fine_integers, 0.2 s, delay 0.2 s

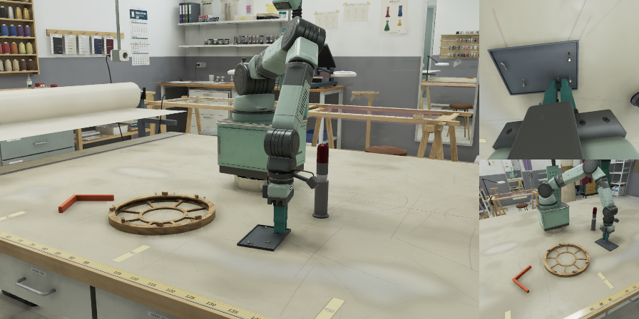R 401 286 24, 0 0 -100, -97 -25 0, 11. Camera 1460 827 465, -83 -52 -22, -53 85 0
40067,28631,2368,24849,-19200,-14,1107

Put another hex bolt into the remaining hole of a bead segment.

40071,28619,1800,24795,-19394,29,1107
